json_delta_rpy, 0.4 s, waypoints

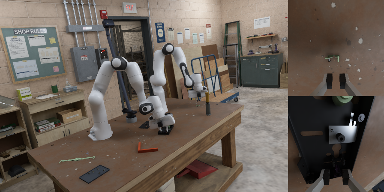R 478 -71 28, 26 1 -97, 86 45 23, 24. L 333 652 69, 0 0 -100, 74 67 -1, 14. Camera 1510 -1163 643, -73 66 -21, 69 72 -13

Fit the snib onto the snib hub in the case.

{"right": {"position": {"x": 0.4, "y": 0.0, "z": 14.8}}, "left": {"position": {"x": 0.1, "y": 0.0, "z": 0.1}}}
